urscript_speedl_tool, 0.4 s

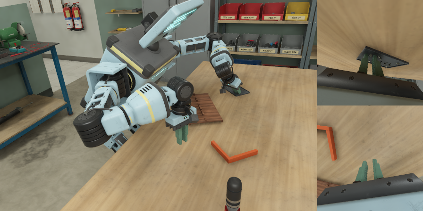R 46 567 785, 0 100 0, -78 0 -63, 17. L 407 655 1347, 51 78 35, -57 0 82, 13. Base. Camera 674, -3 47 88, 100 7 0

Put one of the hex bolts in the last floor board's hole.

speedl(in_tool([0.000, 0.000, 0.000, 0.00, 0.00, 0.00]), a=5) # right
rq_move(216) # right
speedl(in_tool([0.001, 0.000, 0.002, 0.01, 0.01, -0.01]), a=5) # left
rq_move(255) # left
set_base([0.000, 0.000, 0.000])
